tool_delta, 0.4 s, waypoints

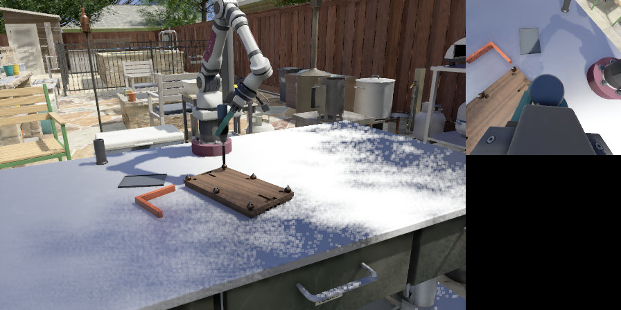R -53 285 1134, -57 81 8, 14 0 99, 34. Camera 444, -1 31 95, 100 3 0

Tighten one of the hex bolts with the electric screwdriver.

R498500502500500500466
